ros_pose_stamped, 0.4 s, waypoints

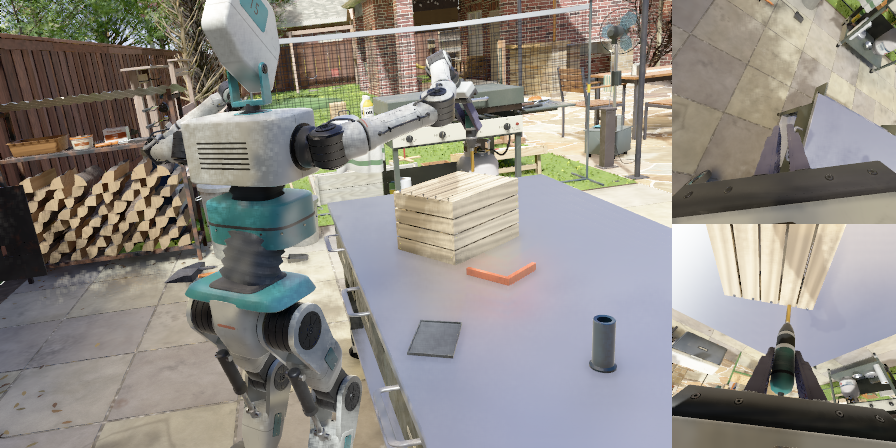R 710 -361 1107, 55 -18 -81, 30 95 0, 34. L 488 373 1067, 49 10 -87, 83 -35 43, 12. Base. Camera -1069 -991 1380, 79 54 -29, 53 -84 -11
right_pose: {position: {x: 0.7098, y: -0.3612, z: 1.1066}, orientation: {x: 0.147, y: 0.941, z: -0.046, w: 0.301}}
right_gripper: {position: 0.0342}
left_pose: {position: {x: 0.4884, y: 0.3728, z: 1.0674}, orientation: {x: 0.788, y: 0.560, z: 0.234, w: 0.104}}
left_gripper: {position: 0.0120}
base: {forward: 0.0000, left: 0.0000, turn_left: 0.000}

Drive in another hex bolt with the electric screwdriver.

right_pose: {position: {x: 0.7099, y: -0.3613, z: 1.0990}, orientation: {x: 0.147, y: 0.942, z: -0.046, w: 0.298}}
right_gripper: {position: 0.0001}
left_pose: {position: {x: 0.4891, y: 0.3726, z: 1.0673}, orientation: {x: 0.788, y: 0.560, z: 0.234, w: 0.104}}
